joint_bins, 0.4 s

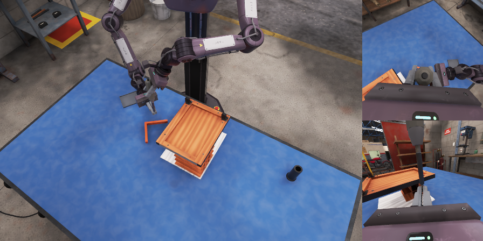R joints 32 34 -103 61 53 17 -113, 524 -98 179, 75 65 -7, 65 -76 0, 2. L joints 58 18 -66 87 -59 -27 74, 538 -102 350, 29 -52 -80, -87 -50 1, 29. Torso joints 939. Base. Camera 1208 247 1186, -54 -16 -83, -23 97 -4

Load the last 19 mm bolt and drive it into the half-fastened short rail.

128 128 128 128 128 128 128 10 127 128 127 128 130 128 127 0 128 128 128 128
